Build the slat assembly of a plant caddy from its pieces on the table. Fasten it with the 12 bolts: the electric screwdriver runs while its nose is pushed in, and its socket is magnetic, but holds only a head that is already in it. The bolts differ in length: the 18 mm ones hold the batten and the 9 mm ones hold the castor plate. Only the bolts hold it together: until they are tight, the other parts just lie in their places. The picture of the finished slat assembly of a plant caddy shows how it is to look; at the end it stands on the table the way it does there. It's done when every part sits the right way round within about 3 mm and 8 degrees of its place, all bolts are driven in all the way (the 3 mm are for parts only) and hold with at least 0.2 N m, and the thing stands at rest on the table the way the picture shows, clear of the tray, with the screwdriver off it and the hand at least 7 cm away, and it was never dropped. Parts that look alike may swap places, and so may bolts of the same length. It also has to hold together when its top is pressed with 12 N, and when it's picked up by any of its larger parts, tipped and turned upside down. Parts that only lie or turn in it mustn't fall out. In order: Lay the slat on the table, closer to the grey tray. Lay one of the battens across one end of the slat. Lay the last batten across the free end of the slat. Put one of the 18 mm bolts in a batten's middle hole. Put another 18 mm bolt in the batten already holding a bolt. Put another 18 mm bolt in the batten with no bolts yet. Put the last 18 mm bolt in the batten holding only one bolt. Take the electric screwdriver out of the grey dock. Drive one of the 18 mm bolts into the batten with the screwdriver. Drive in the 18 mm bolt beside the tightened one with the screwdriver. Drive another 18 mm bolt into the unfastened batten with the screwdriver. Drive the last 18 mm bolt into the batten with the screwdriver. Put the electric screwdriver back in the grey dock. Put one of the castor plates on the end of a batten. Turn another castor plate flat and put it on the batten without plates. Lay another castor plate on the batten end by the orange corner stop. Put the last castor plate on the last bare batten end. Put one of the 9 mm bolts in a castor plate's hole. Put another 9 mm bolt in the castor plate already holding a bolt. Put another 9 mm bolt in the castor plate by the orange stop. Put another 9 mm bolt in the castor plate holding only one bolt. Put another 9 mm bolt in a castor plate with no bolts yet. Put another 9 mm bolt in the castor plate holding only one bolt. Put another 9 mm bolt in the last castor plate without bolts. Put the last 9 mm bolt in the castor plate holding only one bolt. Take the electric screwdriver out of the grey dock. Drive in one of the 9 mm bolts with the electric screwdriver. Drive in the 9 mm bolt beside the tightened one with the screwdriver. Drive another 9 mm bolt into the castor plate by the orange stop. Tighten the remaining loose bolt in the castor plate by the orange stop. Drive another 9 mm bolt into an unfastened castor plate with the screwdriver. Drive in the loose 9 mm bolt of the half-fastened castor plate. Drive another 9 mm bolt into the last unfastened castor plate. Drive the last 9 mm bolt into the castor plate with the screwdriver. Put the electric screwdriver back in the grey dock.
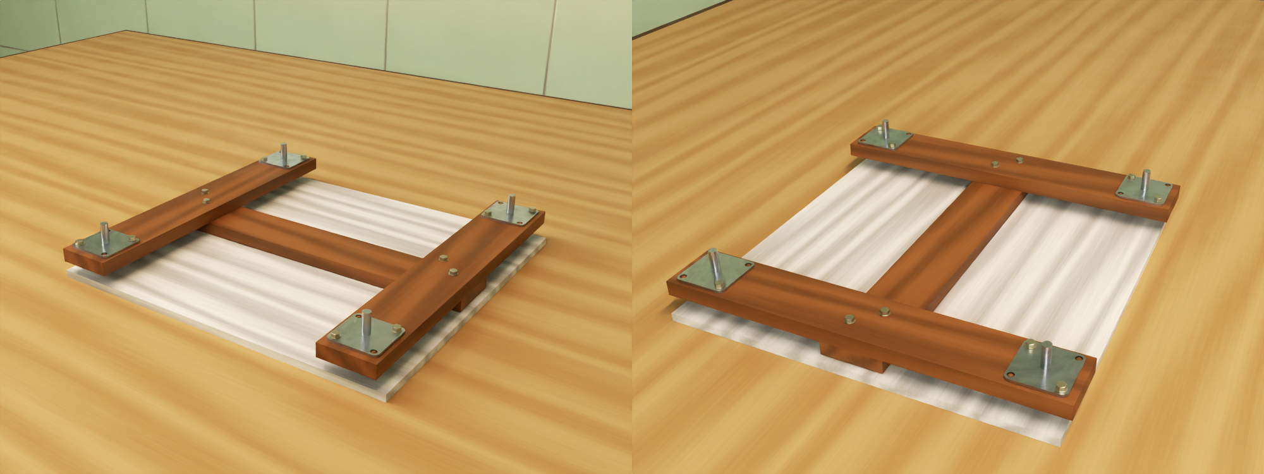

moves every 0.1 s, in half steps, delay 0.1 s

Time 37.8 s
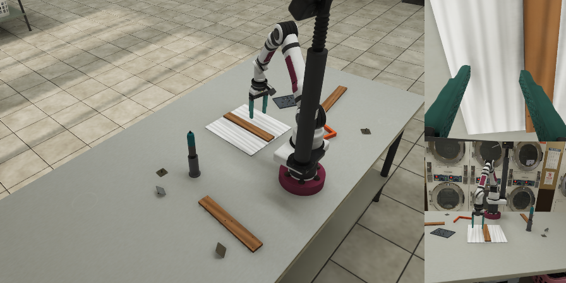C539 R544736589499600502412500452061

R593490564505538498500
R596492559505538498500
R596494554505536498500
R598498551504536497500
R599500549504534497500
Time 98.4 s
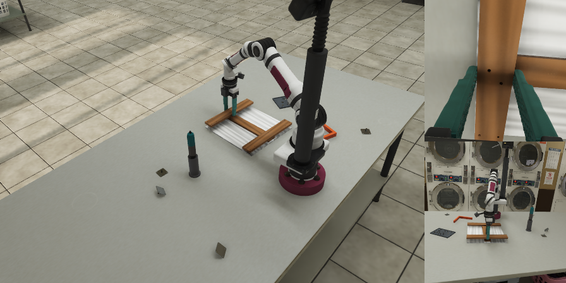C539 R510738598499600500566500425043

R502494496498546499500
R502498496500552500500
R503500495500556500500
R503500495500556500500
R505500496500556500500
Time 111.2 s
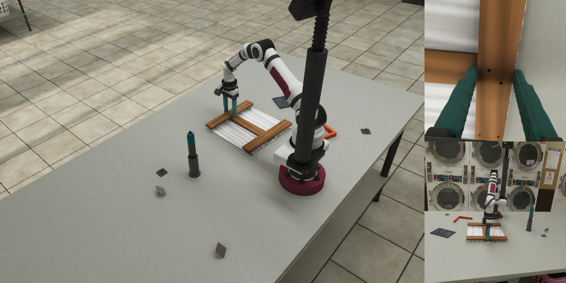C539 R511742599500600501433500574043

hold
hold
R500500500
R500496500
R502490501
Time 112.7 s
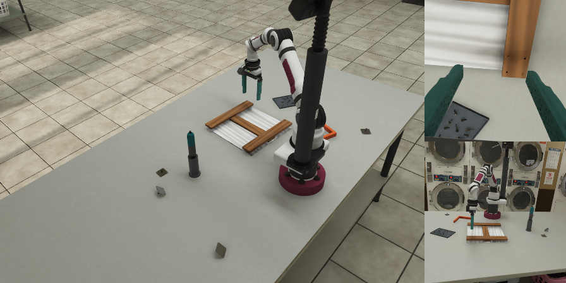C539 R539723610500600500434500575079

R600472534501502498500
R601476532501502498500
R602480530
R603482529500502500500
R594484524500504500500
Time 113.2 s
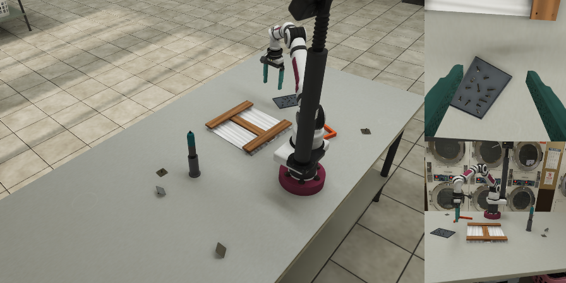C539 R564715619500600500435500576079

R582490517
R557494513
R532498508
R514498503
hold
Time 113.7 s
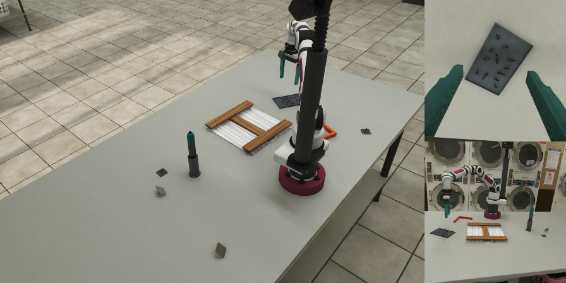C539 R582713623499600500436500577079

hold
hold
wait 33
R500502500500502500500
R499508497500504500500
R497520494500510500500
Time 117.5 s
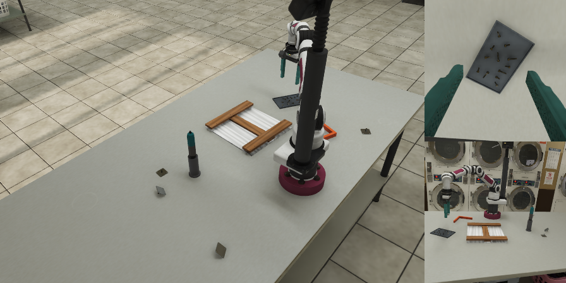C539 R583713623500600500437500577079

R495538488500522500500
R494560481500534500460
R494580478500540500460
R494588481500540500460
R495580484500536500460
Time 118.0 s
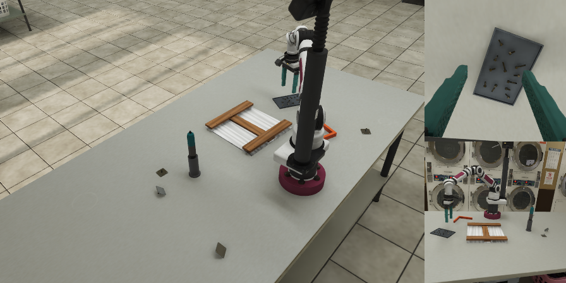C539 R582725619500600500455500589061

R497562485500526500465
R499538490500516500500
R500518496
R501506498
hold
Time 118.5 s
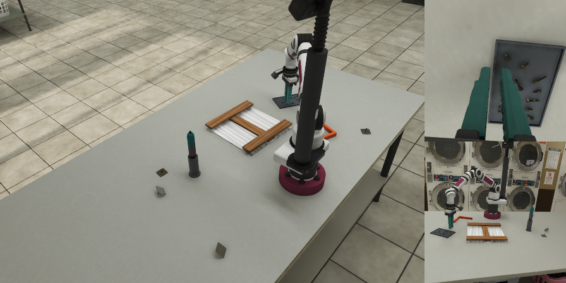C539 R581739616500600499474501597012

hold
hold
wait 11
R502504501
R502510501
R500520500502502501500
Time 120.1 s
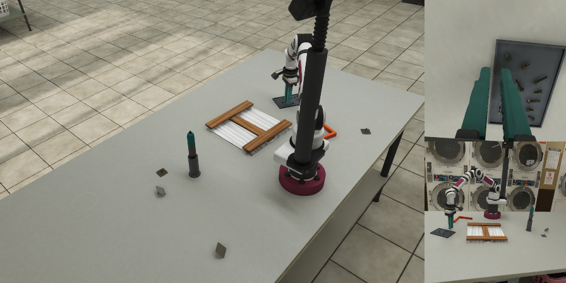C539 R581739616500600499474501597012

R500526500
R502526501
R502518501
R500512500
hold
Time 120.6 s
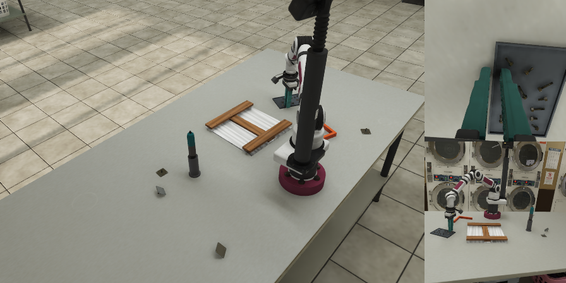C539 R582745616500600500475500597012

hold
R500500500500500500488
hold
hold
hold
hold
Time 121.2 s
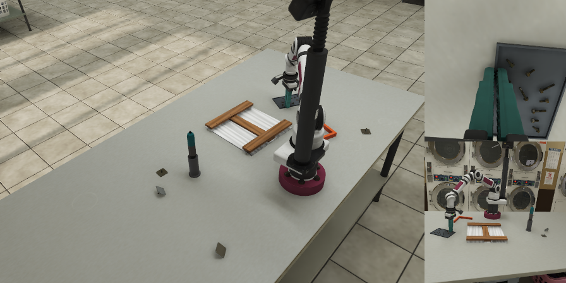C539 R582745616500600500475500597003

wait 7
R500500500
hold
R498500495
R495500488
R491500479
R488500471498500499500
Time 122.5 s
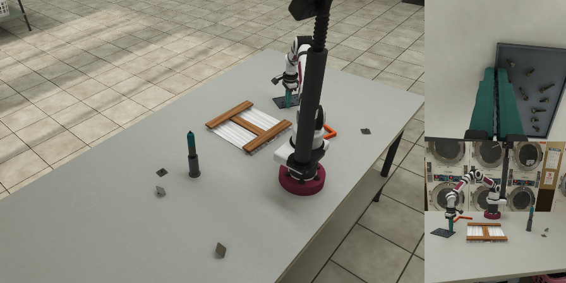C539 R581745615500600501475499597003

R486500467
R486500467
R487500470
R489500474
R492500482
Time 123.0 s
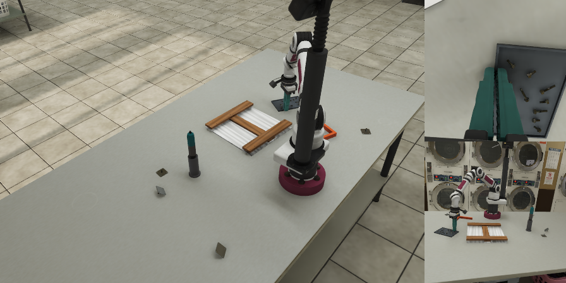C539 R579745609501600502475499597003

hold
hold
hold
hold
hold
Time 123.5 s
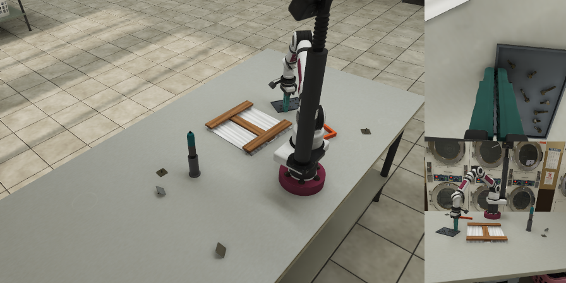C539 R578745607501600501475499597003

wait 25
R499500497499500502514
R499500497499500502509
hold
hold
hold
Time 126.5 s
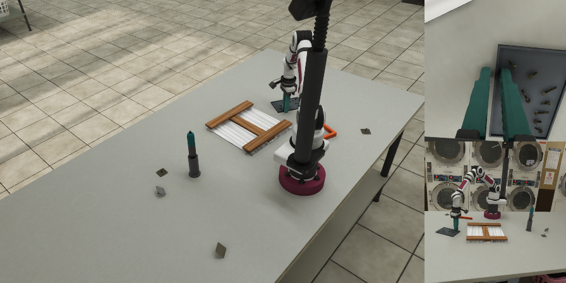C539 R578745607500600500475499597012

hold
R500498500
R500494500
R504484505499502497500
R513472514501504494500
R526466528502508488504
